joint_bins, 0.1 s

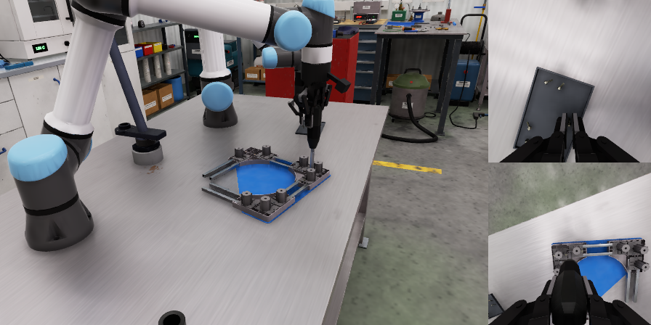R joints 31 26 80 106 89 51, 560 40 958, -1 2 -100, -34 -94 -1, 34. L joints -28 -2 143 141 87 -94, 422 446 803, 3 -5 -100, -91 -40 -1, 7. Camera 791 -895 1283, -39 81 -43, 91 41 -4

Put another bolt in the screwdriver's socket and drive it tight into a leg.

128 128 128 128 128 128 73 128 128 128 128 128 128 25
